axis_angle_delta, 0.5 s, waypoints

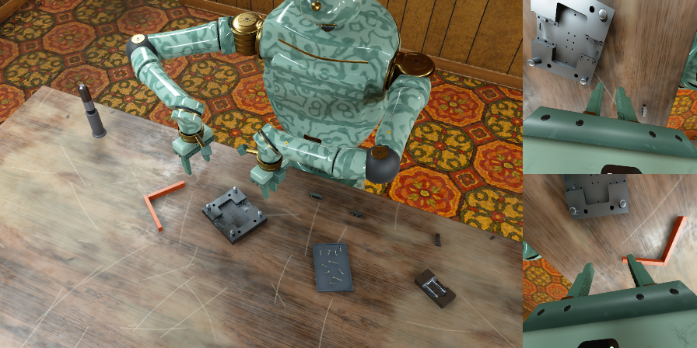R 426 -261 121, 0 0 -100, 94 -34 0, 60. L 406 -39 83, 2 0 -100, -95 30 -2, 24. Base. Camera 1243 336 1279, -57 -27 -77, -41 91 -2

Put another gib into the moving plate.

right position: 0.0 0.0 0.0
left position: -6.9 8.5 0.3; rotation: 0.01 0.06 1.00 14.6
